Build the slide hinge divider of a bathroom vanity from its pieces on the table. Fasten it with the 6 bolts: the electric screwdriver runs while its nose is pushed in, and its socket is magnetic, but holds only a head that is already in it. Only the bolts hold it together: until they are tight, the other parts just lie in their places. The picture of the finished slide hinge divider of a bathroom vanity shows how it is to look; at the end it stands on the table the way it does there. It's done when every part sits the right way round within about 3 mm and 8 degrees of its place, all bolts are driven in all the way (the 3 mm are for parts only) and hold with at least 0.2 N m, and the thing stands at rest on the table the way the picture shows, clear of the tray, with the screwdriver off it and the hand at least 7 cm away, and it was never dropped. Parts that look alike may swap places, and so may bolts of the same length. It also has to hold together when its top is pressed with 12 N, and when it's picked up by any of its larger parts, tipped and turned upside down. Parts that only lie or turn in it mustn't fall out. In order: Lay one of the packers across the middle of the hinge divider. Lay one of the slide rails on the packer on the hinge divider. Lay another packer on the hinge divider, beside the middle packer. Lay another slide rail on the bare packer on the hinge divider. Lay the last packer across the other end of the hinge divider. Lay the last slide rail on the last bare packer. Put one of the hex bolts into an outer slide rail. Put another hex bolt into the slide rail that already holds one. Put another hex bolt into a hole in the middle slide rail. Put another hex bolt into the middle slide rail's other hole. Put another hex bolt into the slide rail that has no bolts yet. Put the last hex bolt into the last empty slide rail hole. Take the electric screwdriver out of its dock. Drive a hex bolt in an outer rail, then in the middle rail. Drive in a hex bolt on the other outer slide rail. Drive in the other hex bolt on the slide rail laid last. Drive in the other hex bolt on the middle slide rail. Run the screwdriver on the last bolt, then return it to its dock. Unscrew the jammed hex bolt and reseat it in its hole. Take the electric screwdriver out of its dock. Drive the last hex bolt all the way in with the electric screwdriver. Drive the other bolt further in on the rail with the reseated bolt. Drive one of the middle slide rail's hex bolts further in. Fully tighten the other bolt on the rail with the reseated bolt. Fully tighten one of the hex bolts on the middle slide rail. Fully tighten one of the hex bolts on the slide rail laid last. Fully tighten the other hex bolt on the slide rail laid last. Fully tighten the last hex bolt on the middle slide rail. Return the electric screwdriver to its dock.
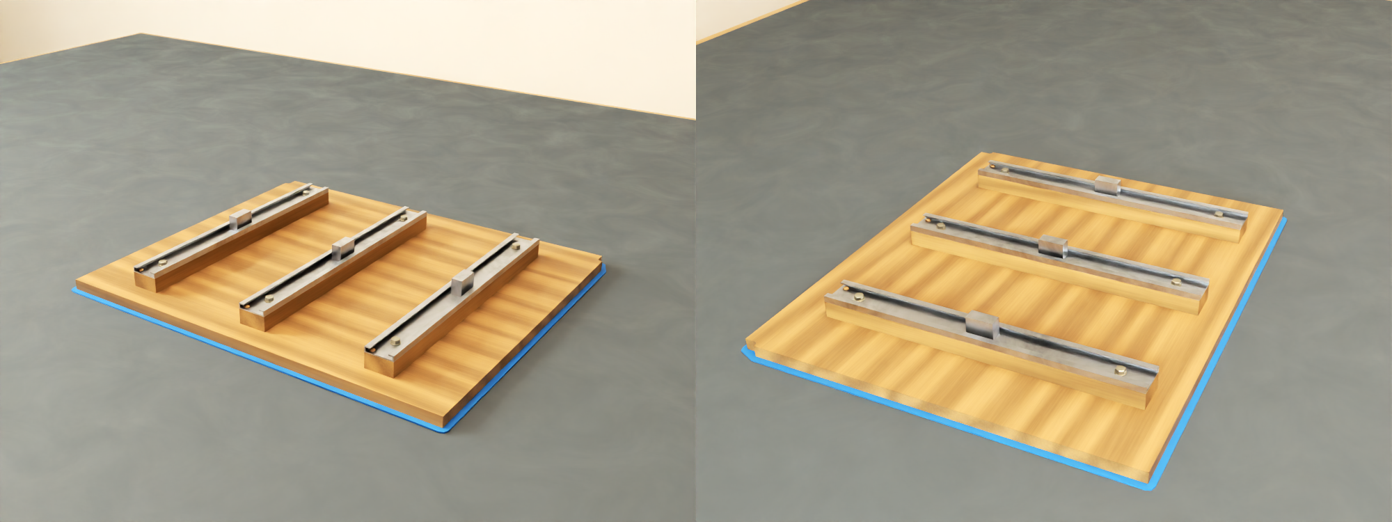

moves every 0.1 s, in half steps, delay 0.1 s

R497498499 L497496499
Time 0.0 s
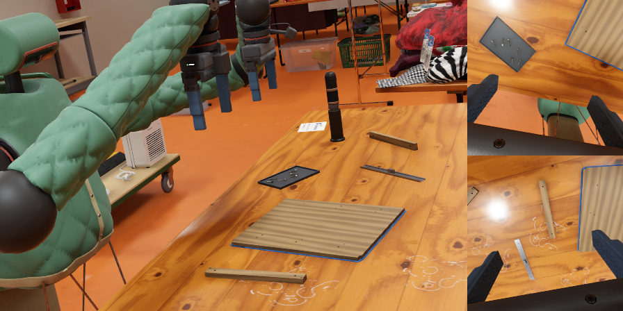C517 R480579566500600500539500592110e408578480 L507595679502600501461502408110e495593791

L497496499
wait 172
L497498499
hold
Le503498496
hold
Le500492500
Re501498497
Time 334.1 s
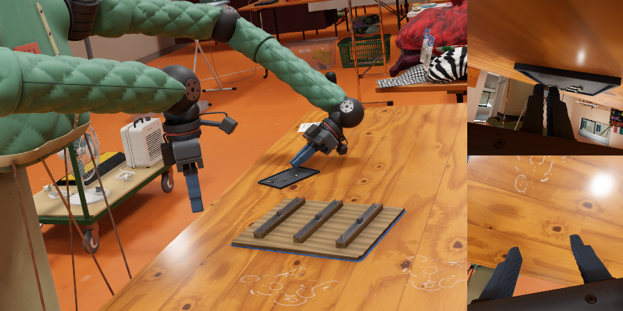C517 R466614552499600499513499401060e381521466 L518654715419553475530501405006e482557800

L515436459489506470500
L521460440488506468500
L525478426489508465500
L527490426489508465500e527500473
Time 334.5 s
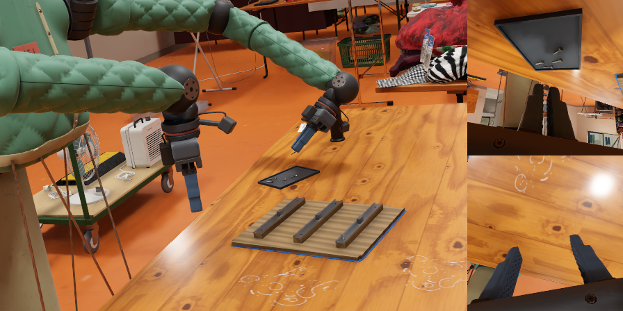C517 R466614552500600499513499401060e381521466 L522641705432568474524487404007e481551803

L528494423489510465500
L528494423491510464500
L525492422493510463500
L524492425493512465500
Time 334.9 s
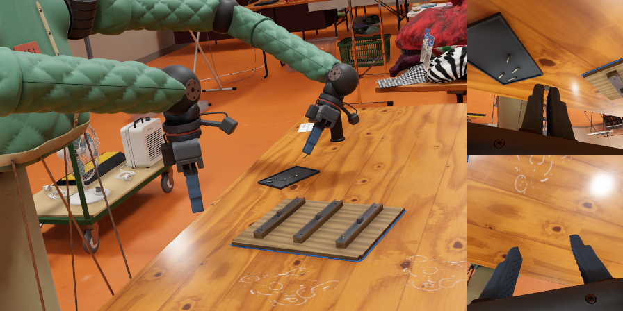C517 R466615552499600499513499401060e381521466 L528641691447580473513476404006e484551799

L526494424495512464500
L529494420495512464500
L528492418498514465500
L527492421498514465500e541506448
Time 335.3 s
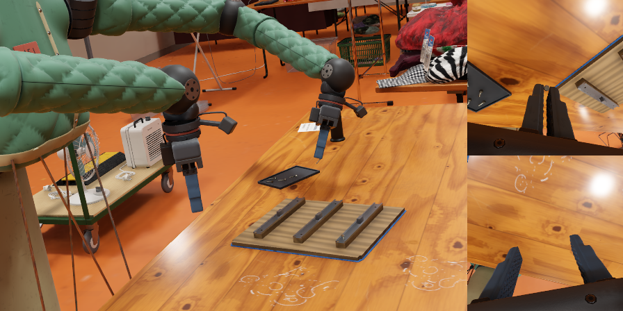C517 R466614552500600499513499401060e381521466 L535641672469591473495470405006e491553790

L528492423498514465500
L529492425500514464500
L529492425502516465500
L526492428503516467500
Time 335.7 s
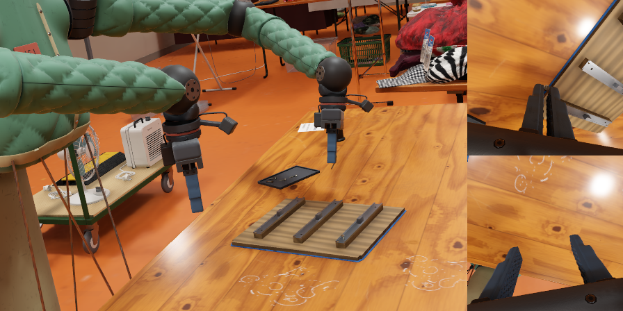C517 R466614552500600499513499401060e381521466 L541640658488596475479473406006e497553783

L526492424504516464500
L526492424505514466500
L527490426506514468500e539504426
L527490426508516467500
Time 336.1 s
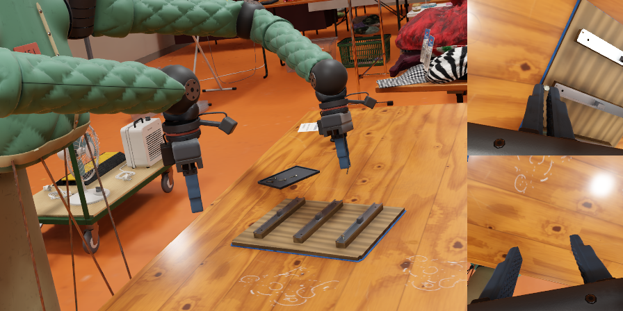C517 R466614552500600499513499401060e381521466 L548639642509597478463483409006e504555772

L529494425510516466500
L527502426510514466500
L524516441508512471500
L516534461507510478500
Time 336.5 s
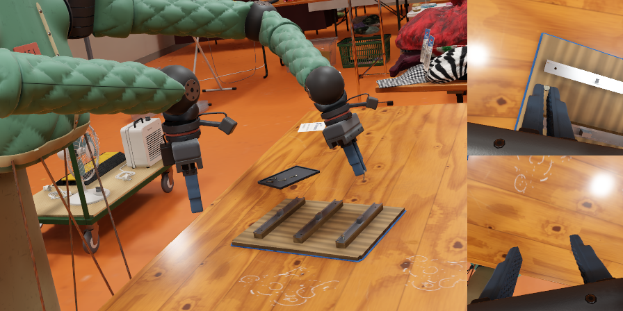C517 R466614552500600499513499401060e381521466 L555639626530594482450499413006e511556756

L509538482505504488500e510520457
L502530495502502495500
L499518503
L497512504500500500500
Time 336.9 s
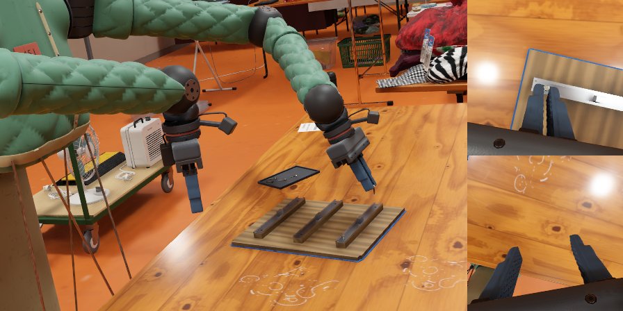C517 R466614552500600499513499401060e381521466 L558647620538591484446508416006e512560749

L499508503
L498508501
L498504501
hold
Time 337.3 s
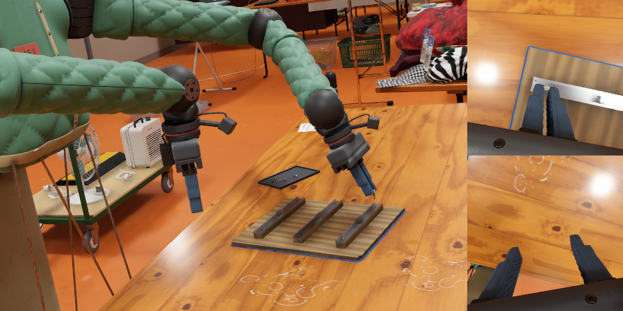C517 R466614552500600499513499401060e381521466 L558649620538591484447508416006e512561749

hold
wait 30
L498500501
L498504501
L496508502
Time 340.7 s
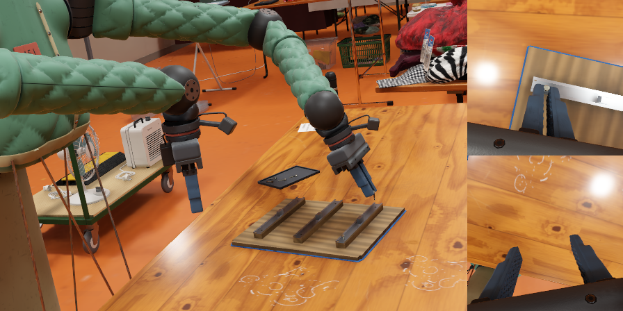C517 R466614552500600499513499401060e381521466 L558649620538591484447508416006e512561749

L498508501
L498508501
L498506501
L498506501
